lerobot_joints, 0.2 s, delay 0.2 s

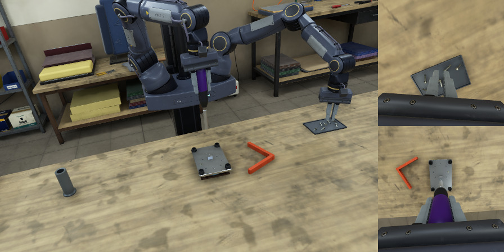R joints -17 44 15 64 -29 83 34, 549 -45 323, 1 0 -100, 0 -100 0, 32. L joints 50 56 34 64 -47 64 -39, 522 489 70, 0 -7 -100, -50 -87 6, 8. Torso joints 536. Base. Camera 1398 -246 688, -85 14 -50, 23 97 -12
{"right_j1.pos": -17.1, "right_j2.pos": 44.1, "right_j3.pos": 14.5, "right_j4.pos": 63.7, "right_j5.pos": -28.6, "right_j6.pos": 83.4, "right_j7.pos": 34.0, "right_grip.pos": 29, "left_j1.pos": 49.7, "left_j2.pos": 56.0, "left_j3.pos": 34.5, "left_j4.pos": 64.2, "left_j5.pos": -47.2, "left_j6.pos": 64.2, "left_j7.pos": -39.4, "left_grip.pos": 7, "t1.pos": 536.0, "forward.pos": 0.0, "left.pos": 0.0, "turn_left.pos": 0.0}

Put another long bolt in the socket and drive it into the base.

{"right_j1.pos": -17.1, "right_j2.pos": 44.0, "right_j3.pos": 14.5, "right_j4.pos": 63.7, "right_j5.pos": -28.5, "right_j6.pos": 83.5, "right_j7.pos": 34.1, "right_grip.pos": 0, "left_j1.pos": 50.0, "left_j2.pos": 58.4, "left_j3.pos": 31.0, "left_j4.pos": 58.9, "left_j5.pos": -48.7, "left_j6.pos": 62.6, "left_j7.pos": -37.5, "left_grip.pos": 8, "t1.pos": 536.1, "forward.pos": 0.1, "left.pos": 0.0, "turn_left.pos": 0.0}
